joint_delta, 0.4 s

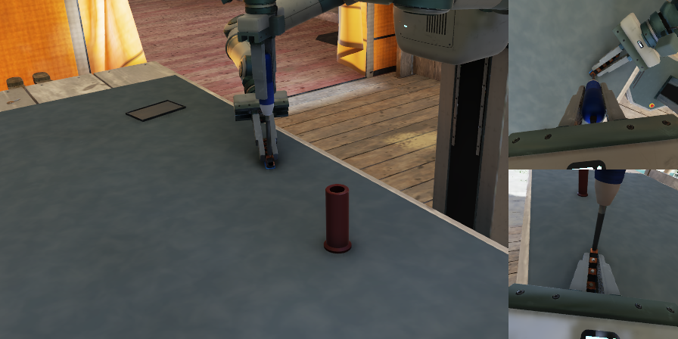R joints 61 39 -81 110 -123 31 10, 621 24 22, 35 77 -53, 91 -42 0, 17. L joints 99 19 -89 89 -82 94 13, 631 45 180, 0 0 -100, -84 -55 0, 33. Torso joints 591. Base. Camera 1254 1118 573, -43 -80 -42, -86 50 -6

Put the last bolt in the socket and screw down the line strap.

R499501501502499501502494 L500502500499500500497490 B500500500
